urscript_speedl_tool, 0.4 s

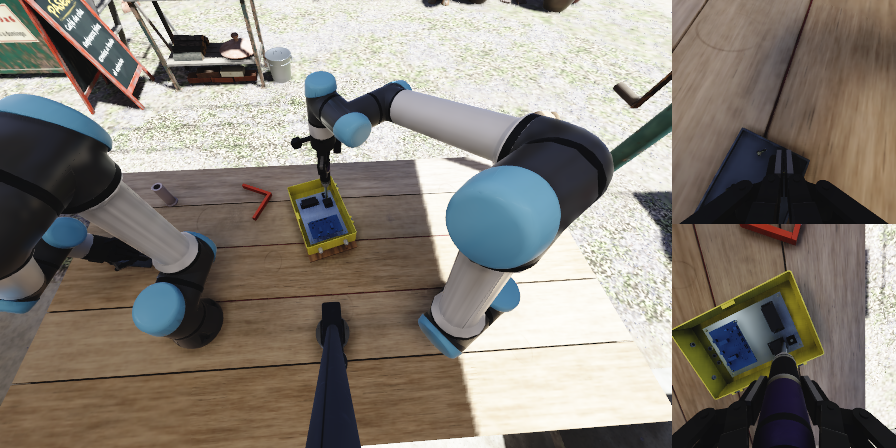R -37 630 576, 0 100 0, 9 0 100, 44. L -668 805 336, 43 89 17, 35 0 -94, 2. Camera 847, 0 87 50, 100 0 0

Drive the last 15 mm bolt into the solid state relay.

speedl(in_tool([-0.002, 0.001, 0.004, 0.00, 0.00, 0.00]), a=5) # right
rq_move(151) # right
speedl(in_tool([0.000, 0.000, 0.000, 0.00, 0.00, 0.00]), a=5) # left
rq_move(255) # left
